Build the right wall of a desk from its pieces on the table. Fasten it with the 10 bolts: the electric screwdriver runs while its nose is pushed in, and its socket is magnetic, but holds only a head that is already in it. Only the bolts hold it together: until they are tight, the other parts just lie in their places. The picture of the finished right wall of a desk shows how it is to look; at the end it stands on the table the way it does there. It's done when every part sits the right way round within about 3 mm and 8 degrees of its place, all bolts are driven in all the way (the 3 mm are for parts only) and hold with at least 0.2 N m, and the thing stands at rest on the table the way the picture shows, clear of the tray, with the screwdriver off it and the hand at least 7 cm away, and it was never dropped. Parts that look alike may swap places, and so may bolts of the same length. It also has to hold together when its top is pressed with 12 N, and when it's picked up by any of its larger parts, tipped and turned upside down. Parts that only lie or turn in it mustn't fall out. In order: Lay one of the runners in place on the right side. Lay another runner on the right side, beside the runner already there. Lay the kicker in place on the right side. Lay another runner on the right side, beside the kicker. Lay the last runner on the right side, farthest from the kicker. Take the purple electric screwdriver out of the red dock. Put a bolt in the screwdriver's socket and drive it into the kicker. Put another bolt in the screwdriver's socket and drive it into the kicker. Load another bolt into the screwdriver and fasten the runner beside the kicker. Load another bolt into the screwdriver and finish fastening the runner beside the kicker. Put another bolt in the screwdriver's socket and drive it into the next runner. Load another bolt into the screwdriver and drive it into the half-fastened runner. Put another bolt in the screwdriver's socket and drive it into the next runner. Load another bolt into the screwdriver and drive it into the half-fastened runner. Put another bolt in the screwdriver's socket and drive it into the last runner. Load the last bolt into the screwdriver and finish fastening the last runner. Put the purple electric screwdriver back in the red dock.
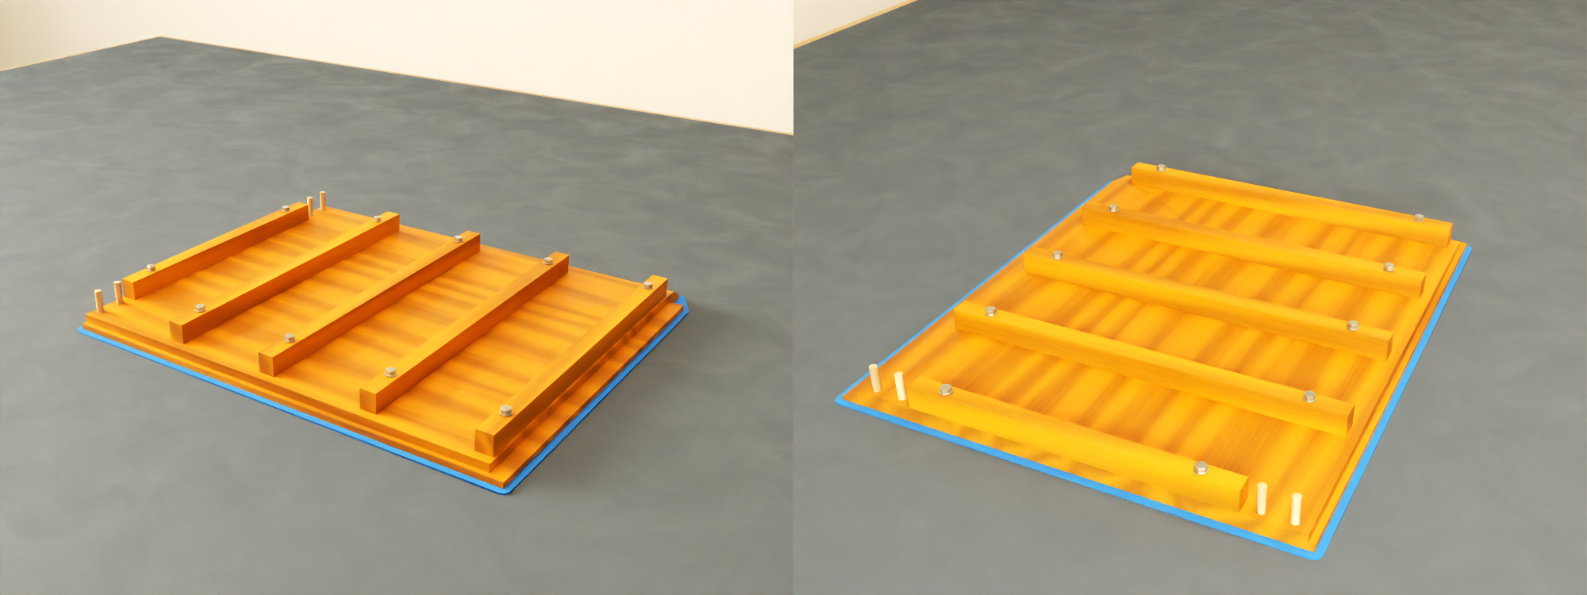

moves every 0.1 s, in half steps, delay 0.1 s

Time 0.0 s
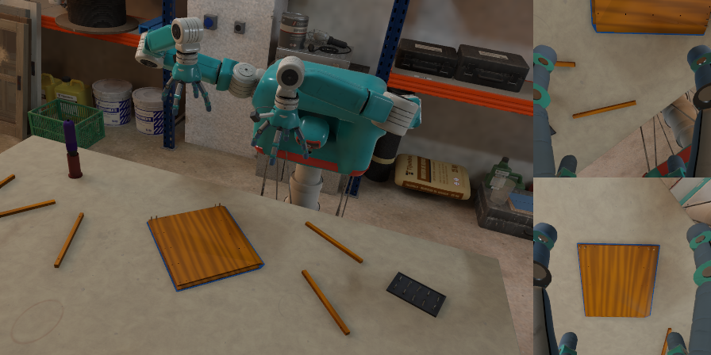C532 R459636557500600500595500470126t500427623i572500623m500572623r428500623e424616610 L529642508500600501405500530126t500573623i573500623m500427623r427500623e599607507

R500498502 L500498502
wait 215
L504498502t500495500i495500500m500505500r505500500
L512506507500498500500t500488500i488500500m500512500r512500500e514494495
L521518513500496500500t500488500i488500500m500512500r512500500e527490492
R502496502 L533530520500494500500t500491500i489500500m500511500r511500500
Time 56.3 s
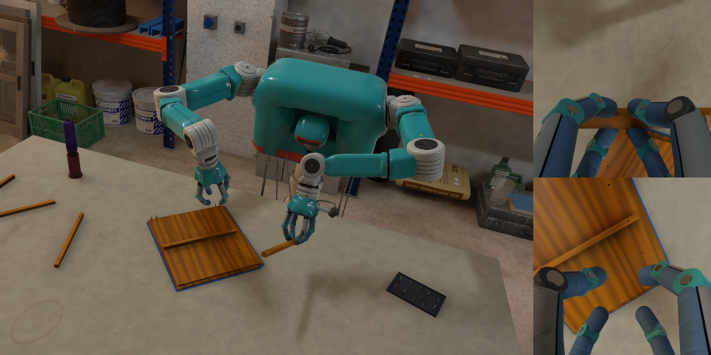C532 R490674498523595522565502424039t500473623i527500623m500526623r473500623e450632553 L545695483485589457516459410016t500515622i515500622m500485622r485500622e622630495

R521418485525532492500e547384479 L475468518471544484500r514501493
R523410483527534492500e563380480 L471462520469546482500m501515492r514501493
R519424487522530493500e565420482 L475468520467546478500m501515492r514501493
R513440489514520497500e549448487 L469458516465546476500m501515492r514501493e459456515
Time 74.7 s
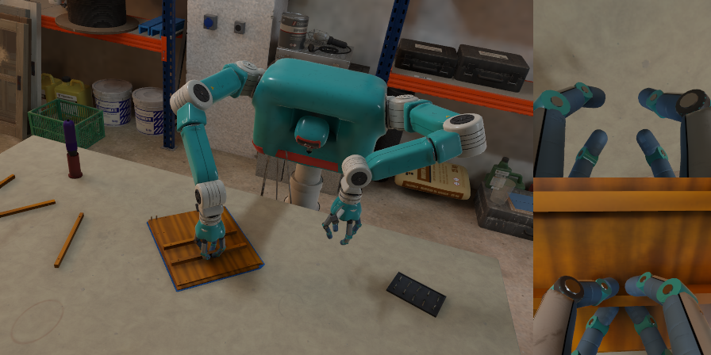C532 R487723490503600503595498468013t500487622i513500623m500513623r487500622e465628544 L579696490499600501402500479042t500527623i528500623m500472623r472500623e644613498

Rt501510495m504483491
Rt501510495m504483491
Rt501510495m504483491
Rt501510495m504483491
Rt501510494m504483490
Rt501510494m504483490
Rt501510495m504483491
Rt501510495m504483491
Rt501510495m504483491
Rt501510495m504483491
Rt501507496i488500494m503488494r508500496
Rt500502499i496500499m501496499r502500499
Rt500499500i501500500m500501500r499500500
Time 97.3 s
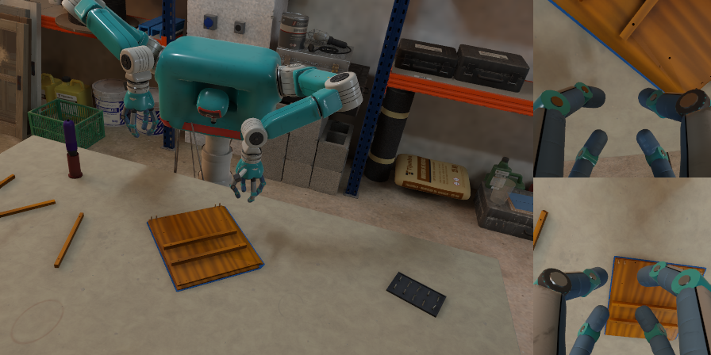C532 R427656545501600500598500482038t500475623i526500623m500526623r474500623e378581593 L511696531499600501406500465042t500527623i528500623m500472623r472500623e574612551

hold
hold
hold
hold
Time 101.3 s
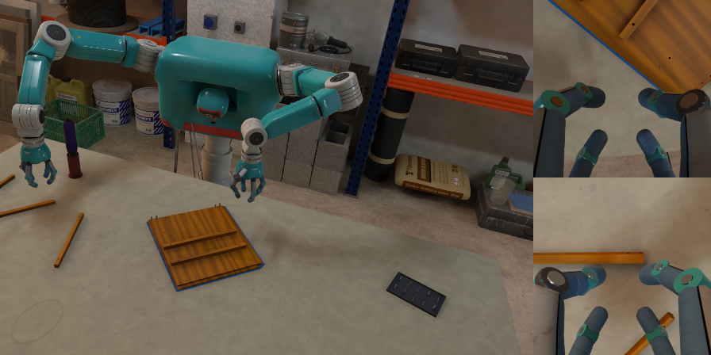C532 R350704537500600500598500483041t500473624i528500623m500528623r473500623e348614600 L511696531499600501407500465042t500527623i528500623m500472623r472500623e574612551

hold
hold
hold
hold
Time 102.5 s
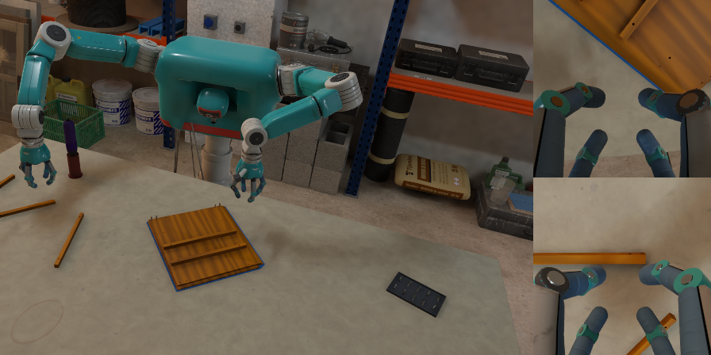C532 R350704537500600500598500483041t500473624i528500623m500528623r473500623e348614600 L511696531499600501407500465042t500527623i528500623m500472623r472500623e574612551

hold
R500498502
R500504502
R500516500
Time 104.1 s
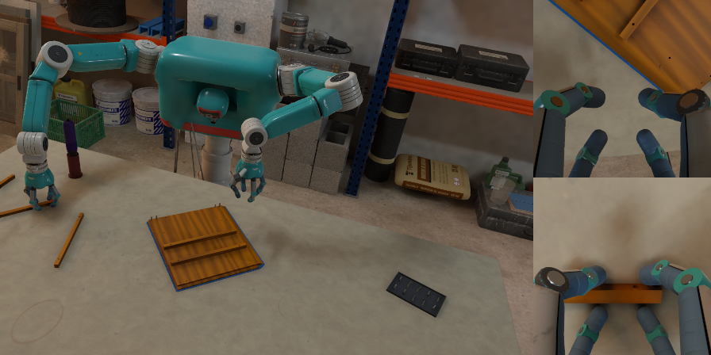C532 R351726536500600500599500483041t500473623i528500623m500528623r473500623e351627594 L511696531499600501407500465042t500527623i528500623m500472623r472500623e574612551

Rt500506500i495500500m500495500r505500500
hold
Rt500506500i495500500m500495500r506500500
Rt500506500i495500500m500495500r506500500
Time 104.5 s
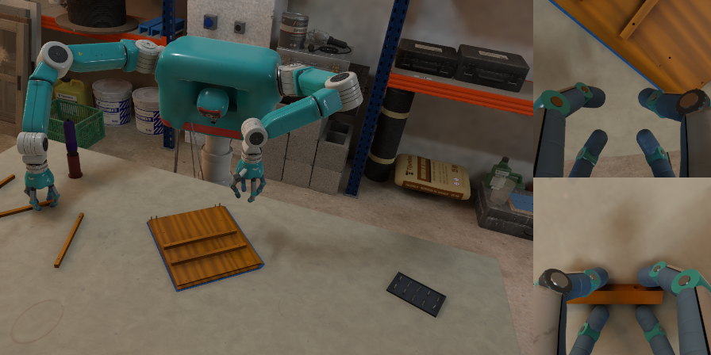C532 R350726536500600500599500483034t500477624i524500623m500524623r476500623e351627594 L511696531499600501407500464042t500527623i528500623m500472623r472500623e574612551

Rt500507499i495500500m500495500r506500500
Rt500507499i495500500m500495500r506500500
Rt500507500i494500500m500495500r506500500
Rt500504500i494500500m500495500r506500500
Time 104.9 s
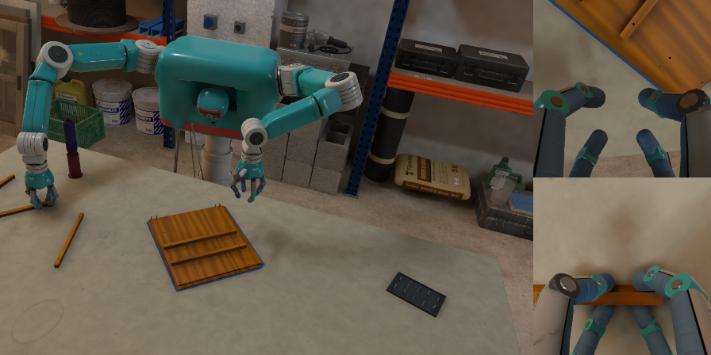C532 R350726536500600500599500483022t500483623i519500623m500519623r482500624e351627594 L511696531499600501407500465042t500527623i528500623m500472623r472500623e574612551

Rt500500499i494500500m500499500r501500500
Rt500504498i497500499m500497499r505500498
Rt500509496i492500495m500490495r511500494
Rt500513494i486500492m500484492r517500491
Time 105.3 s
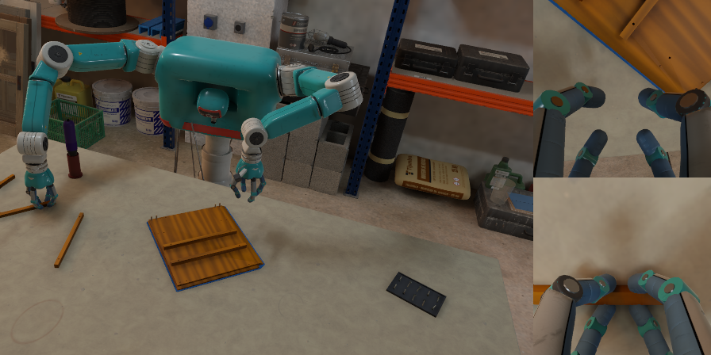C532 R351726536500600500599500483020t500485624i516500624m500518624r483500624e351627594 L511696531499600501407500465042t500527623i528500623m500472623r472500623e574612551

Rt500513494i484500491m500482491r519500490
Rm500485492
Rm500486493r517500491
hold
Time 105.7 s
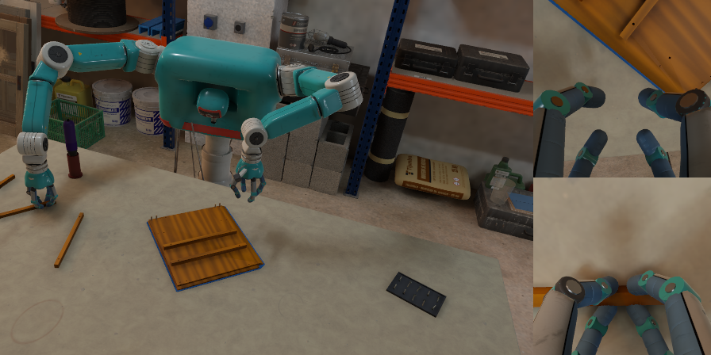C532 R351726536500600500599500483015t500486623i515500623m500515622r485500623e351627594 L511696531499600501407500465042t500527623i528500623m500472623r472500623e574612551

hold
hold
hold
hold
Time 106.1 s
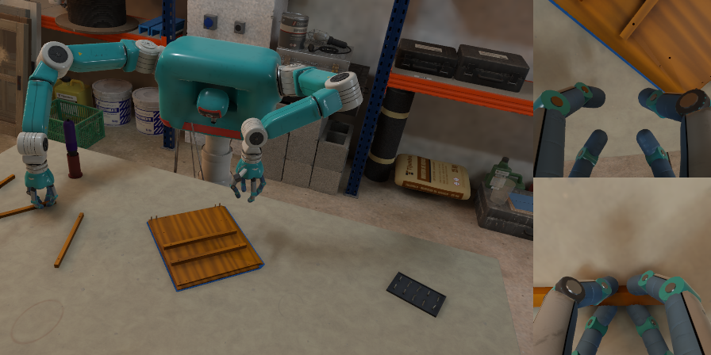C532 R351726536500600500599500483015t500486623i515500623m500515622r485500623e351627594 L511696531499600501407500465042t500527623i528500623m500472623r472500623e574612551

hold
Ri484499491r517499491
Ri484499491r517499491
Ri484499491r517499491
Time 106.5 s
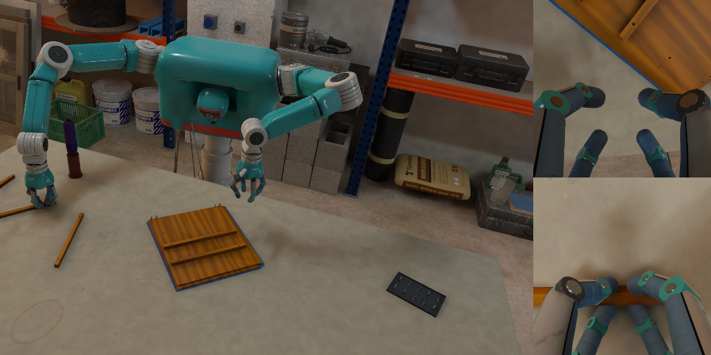C532 R351726536500600500599500483015t500486623i515500623m500515622r485500623e351627594 L511696531499600501407500465042t500527623i528500623m500472623r472500623e574612551

Ri484499491r517499491
Ri484499491r517499491
Ri484499491r517499491
Ri484499491r517499491
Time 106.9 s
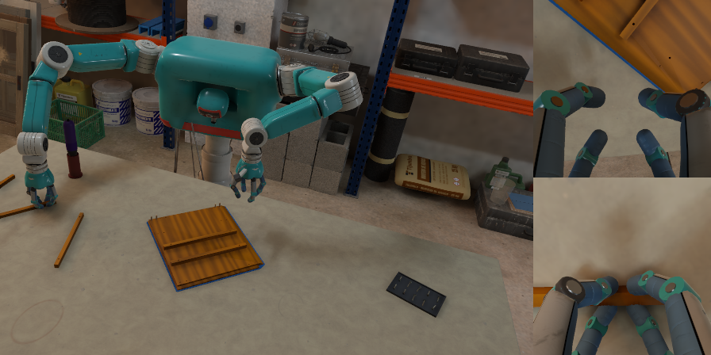C532 R351726536500600500599500483015t500486623i515500623m500515622r485500623e351627594 L511696531499600501407500464042t500527623i528500623m500472623r472500623e574612551

Ri484499491r517499491
Ri484499491r517499491
Ri484499491r517499491
Ri484499491r517499491
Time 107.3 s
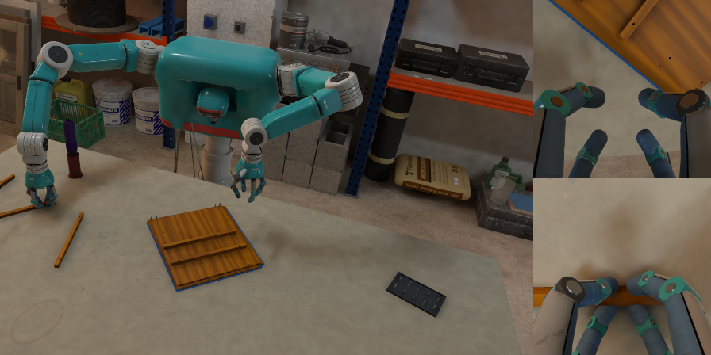C532 R351726536500600500599500483015t500486623i515500623m500515622r485500623e351627594 L511696531499600501407500465042t500527623i528500623m500472623r472500623e574612551

Ri484499491r517499491
Ri484498491r517498491
Ri484498491r517498491
Ri484498491r517498491
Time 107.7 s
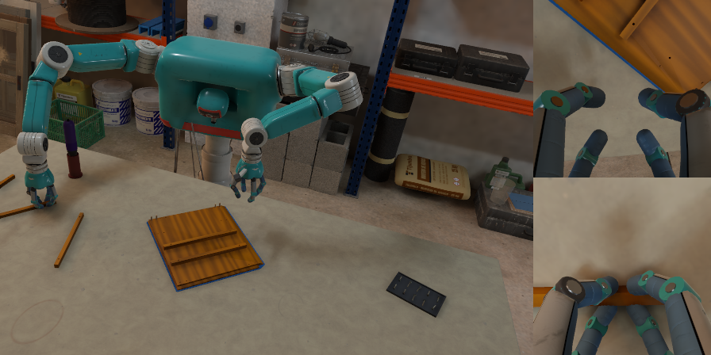C532 R351726536500600500599500483015t500486623i515500623m500515622r485500623e351627594 L511696531499600501407500465042t500527623i528500623m500472623r472500623e574612551

Ri484498491r517498491
Ri484498491r517498491
Ri484498491r517498491
Ri484498491r517498491
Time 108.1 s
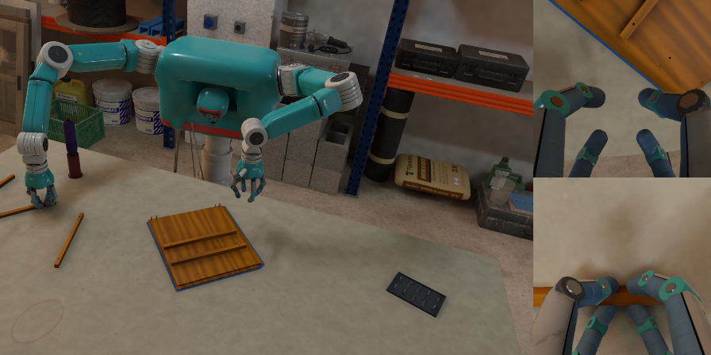C532 R351726536500600500599500483015t500486623i515500623m500515622r485500623e351627594 L511696531499600501407500465042t500527623i528500623m500472623r472500623e574612551

Ri484498491r517498491
Ri484498491r517498491
Ri484498491m499487493r517498491
R500496502i484498491r517498491 L498496502500502500500t500499500i499500500m500501500r502500500
R500488502i484498491r517498491 L488492501500506502500r501500500
R500478500i484498491r517498491 L474486500500514506500
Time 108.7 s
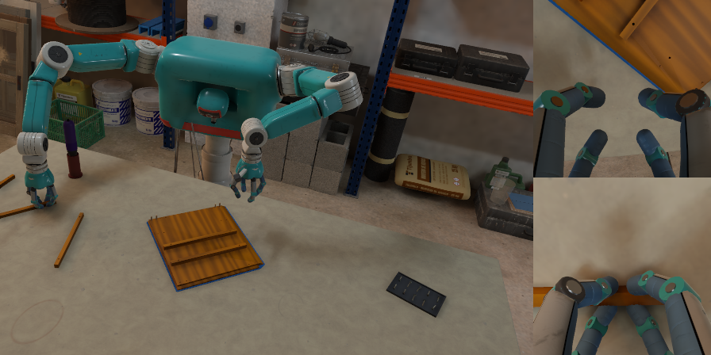C532 R351726536500600500599500483015t500486623i515500623m500515622r485500623e350627594 L511696531499600501406500466041t500527623i527500623m500472623r473500623e573612551

R502464500i484498491r517498491 L452478501501526512500
R508454502500498498500i484498491r517497491 L434472500501536516500
R524452505499492490500i484497491r517497491 L422470499499544518500
R544456509495486482500i484497491r517497491 L416468499497546518500
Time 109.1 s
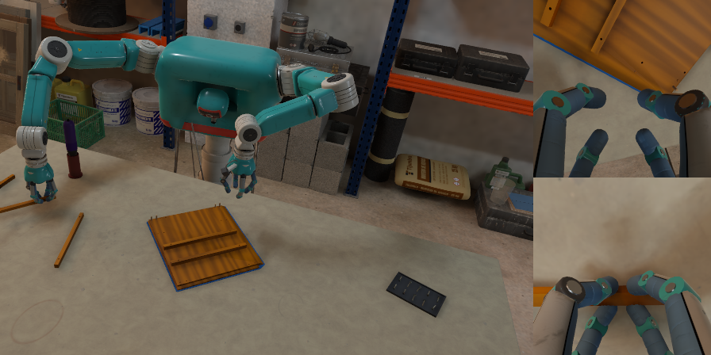C532 R352718536502600500599498484015t500486623i515500623m500515622r485500623e349622597 L499691530490599502401491487040t500526623i527500623m500473623r473500623e568613549

R565462514494480474500i484497491m499487494r517497492e487480523 L412468497495546520500
R581466515492476469500i484497491m499487494r517497492 L410470494495548522500
R591472516488474467500t500512493i484497491m499487494r517497491 L412472495493546522500
R593476518486474465500i484497491m499487494r517497491 L414472499491546521500
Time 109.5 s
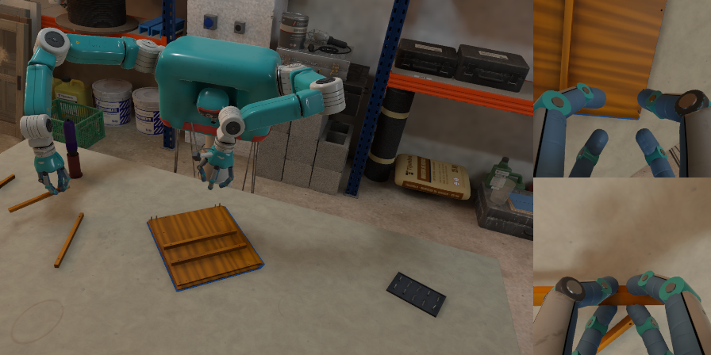C532 R368711539522598497598478501015t500486623i515500623m500515622r485500623e346619602 L479685529477597505405476522040t500526623i527500623m500473623r473500623e558617546

R593472520486474465500i484497491m499487494r517497491 L412468501489546521500e450510493
R593466518484476465500t500512494i484497491m499487494r517497491 L410468500487544521500
R593468516482476467500i484497491r517497491 L408468500485544521500
R593470516480476467500i484497491m499487493r517497490 L412470501485542521500
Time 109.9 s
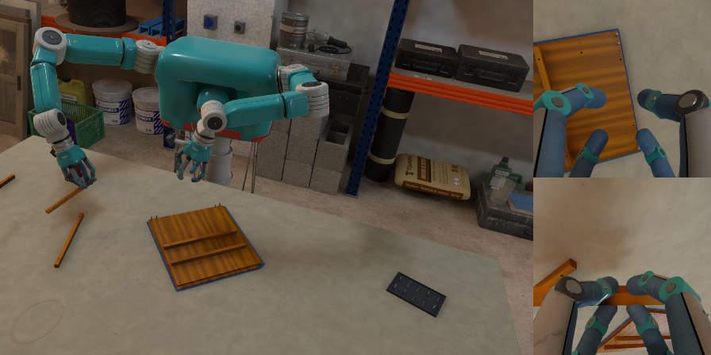C532 R388705542547588492587456522015t500486623i514500623m500515623r485500623e343622606 L460679529464593507423466554040t500526623i527500623m500473623r473500623e546620544

R595472516478478467500i484497491m499487493r517497490 L418470499485540521500
R593474516476480466500i484497491m499487493r517497490 L428474496485536519500
R591474516476480466500i484497491m499487494r517497491 L448482497487526515500
R589476516476480468500i484497491m499487494r517497491 L468490500493514510500
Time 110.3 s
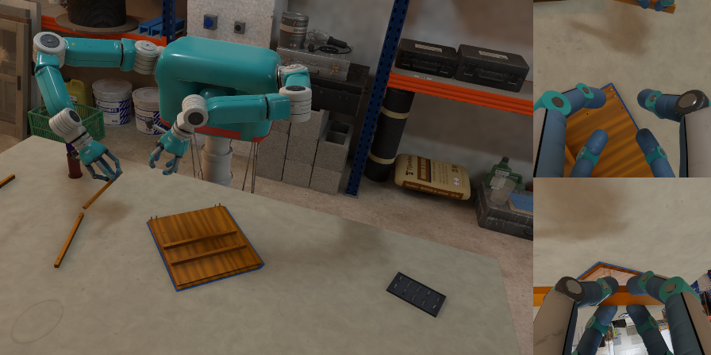C532 R409699546568572488569442544015t500486623i514500623m500515623r485500623e341628608 L442674528453588509447464577040t500526623i527500623m500473623r473500623e536624544

R587476513474484470500i484497491m499487494r517497491 L486494501496506506500
R577476513476486472500i484497491m499487494r517497491
R553480511483490479500i484497491m499487494r517497491 L502496502500500500500
R534488508489494487500i484497491m499487494r517497491
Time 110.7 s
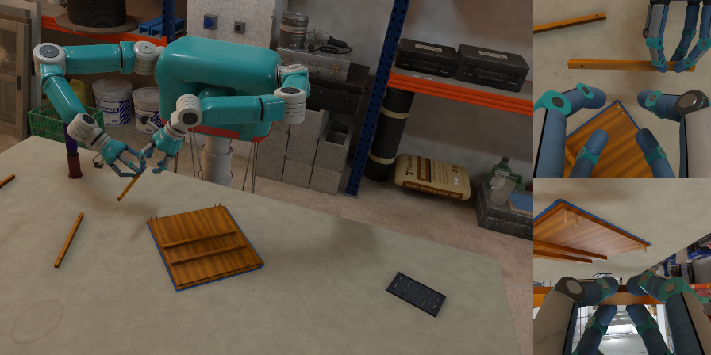C532 R427694548583554487549439562015t500486623i514500623m500515623r485500623e341637607 L439673528451587509452464580040t500526623i527500623m500473623r473500623e535624544

Ri484497491m499487494r517497491
R504496502498500498500i484497491m499487493r517497491
Ri484497491m499487493r517497491
Ri484497491m499487494r517497491
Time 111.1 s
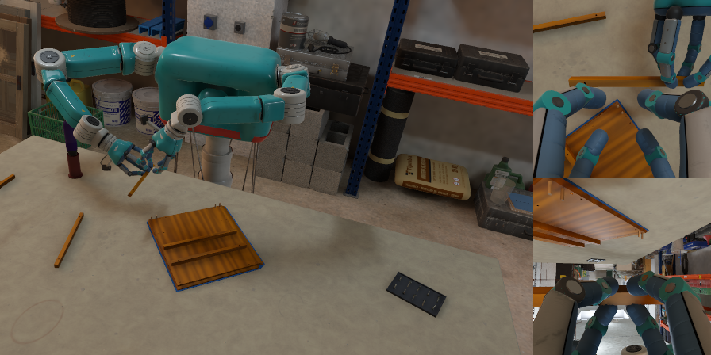C532 R430693549586550486546439565015t500486623i514500623m500515623r485500623e341638607 L440673528451587509452464580040t500526623i527500623m500473623r473500623e535624544

Ri484497491m499487494r517497491
Ri484497491m499488494r517497491
Ri484497491m499487494r517497491
Ri484497491m499487494r517497491
Ri484497491m499487494r517497491
Ri484497491m499488494r517497491
Ri484497491m499488494r517497491
Ri484497491m499488494r517497491
Ri484497491m499488494r517496491
Ri484497491m499488494r517496491
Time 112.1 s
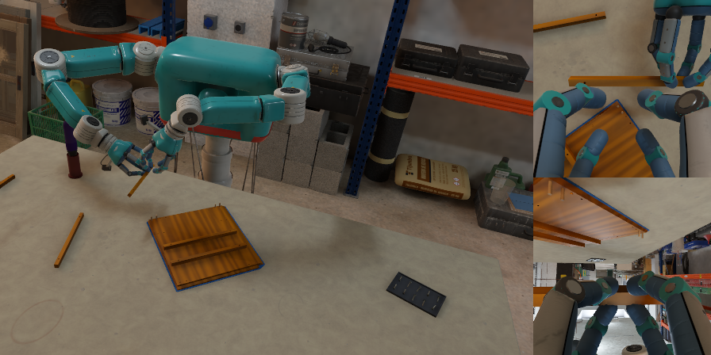C532 R430694549586550486546439564015t500486623i514500623m500515623r485500623e341639607 L440673527451587509451464580040t500526623i527500623m500473623r473500623e535624544

Ri484496491m499488494r517496491
Ri484496491m499488494r517496491
Ri484496491m499488494r517496491
Ri484496491m499488494r517496491
Ri484496491m499488494r517496491
Ri484496491m499488494r517496491
Ri484496491m499488494r517496491
Ri484496491m499488494r517496491
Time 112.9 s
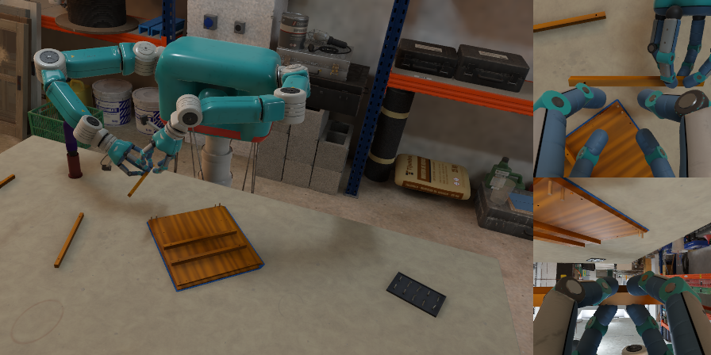C532 R430694549586550486546439564015t500486623i514500623m500515623r485500623e341639607 L440673527451587509451464580040t500526623i527500623m500473623r473500623e535624544

Ri484496491m499488494r517496491 L500498502
Ri484496491m499488494r517496491 L496504502
Ri484496491m499488494r517496491 L492512503
Ri484496491m499488494r517496491 L486526505498500502500
Ri484496491m499488494r517496491 L479540509
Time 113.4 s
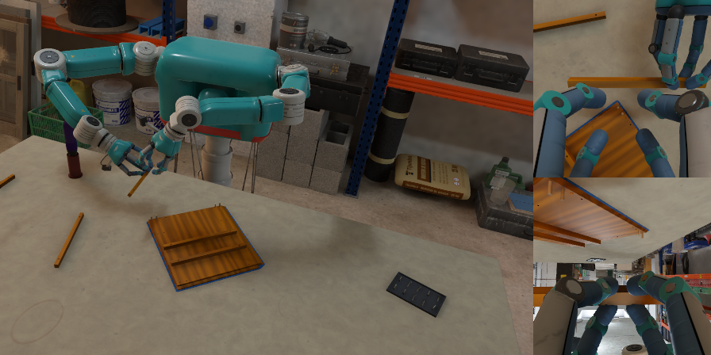C532 R430694549586550486546439564015t500486623i514500623m500515623r485500623e341639607 L438676528451587509452464580040t500526623i527500623m500473623r473500623e534626544

Ri484496491m499488494r517496491 L475546510
Ri484496491m499488494r517496491 L475546508498500502500
Ri484496491m499488494r517496491 L478540507
Ri484496491m499488494r517496491 L480532505
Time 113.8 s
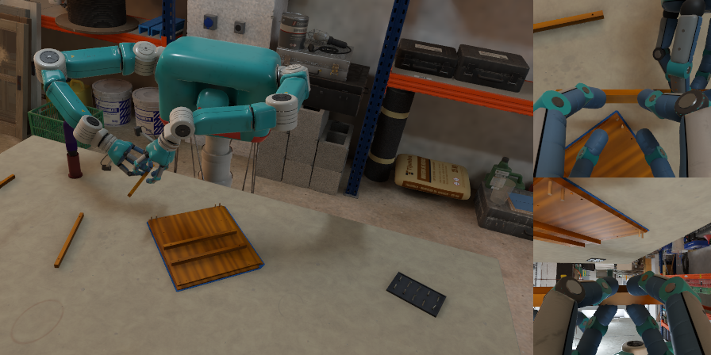C532 R430694549586550486546439564015t500486623i514500623m500515623r485500623e341639607 L433686529450586508452465580040t500526623i527500623m500473623r473500623e529632545

Ri484496491m499488494r517496491 L486524505
Ri484496491m499488494r517496491 L490518505500500502500
Ri484496491m499488494r517496491 L494510506
Ri484496491m499488494r517496491 L496504504
